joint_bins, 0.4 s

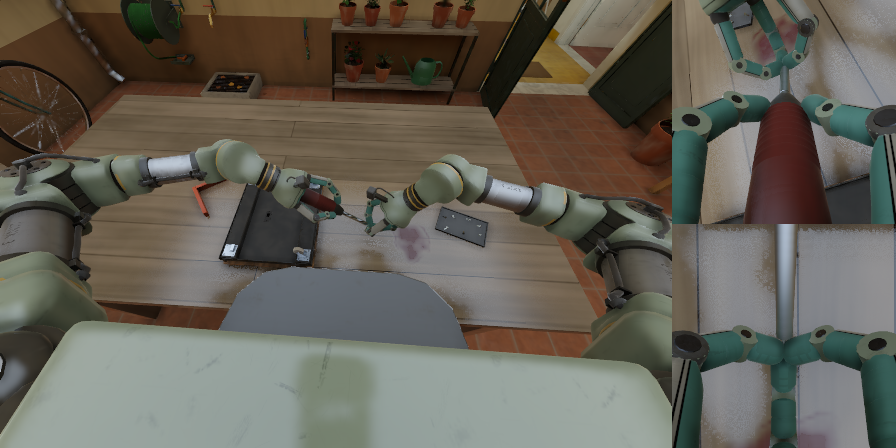R joints 65 43 -82 116 -119 69 -101, 424 -64 840, 1 54 -84, 87 -42 -26, 0, tips 0 -8 131, 7 4 131, -6 3 131. L joints 72 49 -89 115 -82 41 -142, 426 38 918, -1 -82 -57, -100 -1 3, 25, tips 0 22 145, 17 -9 145, -18 -9 145. Torso joints 348. Base. Camera 95 5 1369, 53 4 -85, 7 -100 0

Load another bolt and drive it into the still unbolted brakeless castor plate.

128 128 128 128 128 128 128 0 128 129 128 127 128 127 129 127 128 130 133 131 129 132 133 123 19 128 128 128 128 128 128 128 129 127 128 128 128 128
